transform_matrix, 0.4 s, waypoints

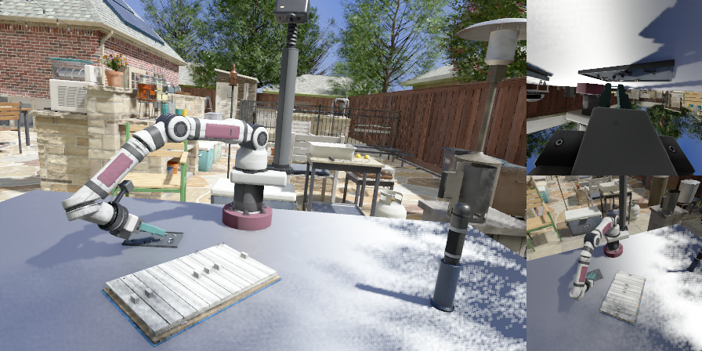R 219 -232 32, -75 44 -50, -50 -86 0, 11. Camera 1064 57 396, -98 -1 -21, -3 100 7
matrix: 0.429 -0.503 -0.751 0.219 -0.251 -0.865 0.435 -0.232 -0.868 0.002 -0.497 0.032; gripper: 0.011

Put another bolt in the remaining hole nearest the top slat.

matrix: 0.433 -0.493 -0.754 0.221 -0.247 -0.870 0.427 -0.231 -0.867 0.001 -0.498 0.015
